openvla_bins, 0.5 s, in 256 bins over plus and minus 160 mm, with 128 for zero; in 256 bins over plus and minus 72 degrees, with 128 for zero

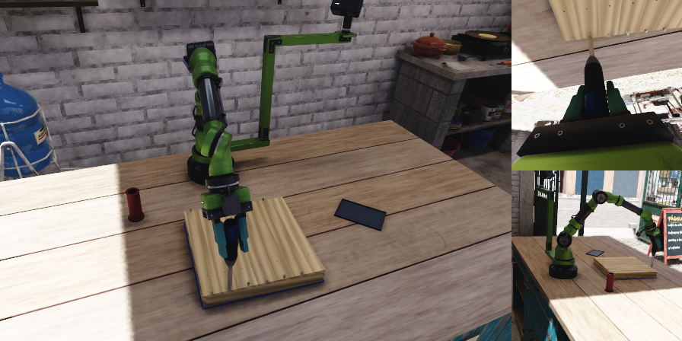R -47 162 770, 15 98 9, 92 -17 35, 36. Camera 751, 5 -84 -55

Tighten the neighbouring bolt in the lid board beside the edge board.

128 128 128 128 128 128 0
